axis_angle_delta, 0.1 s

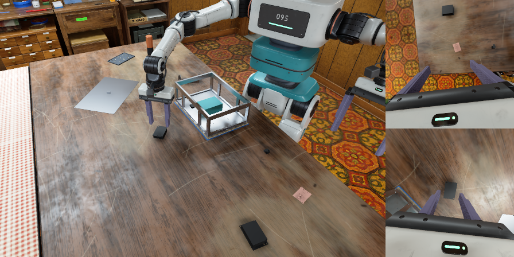R 626 -234 829, 0 0 -100, 44 -90 0, 60. L 446 419 998, 31 -1 -95, -33 -94 -10, 128. Base. Camera 1191 421 1522, -58 -49 -65, -64 76 0

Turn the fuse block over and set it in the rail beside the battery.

right position: 0.1 0.0 -1.9; rotation: -0.06 -0.05 -1.00 0.4
left position: 0.0 0.0 0.0
base: 0.0 0.0 0.0
